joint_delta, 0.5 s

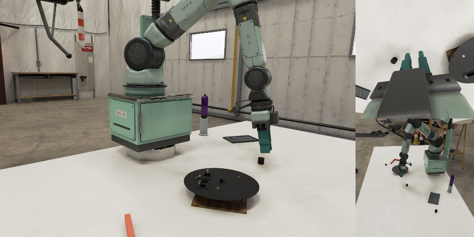R joints -29 45 -2 121 8 4 -1, 396 165 849, 17 6 -98, 35 -94 0, 22. Camera 806 -572 1091, -74 65 -19, 66 75 2

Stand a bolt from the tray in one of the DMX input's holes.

R304538447402554615610500
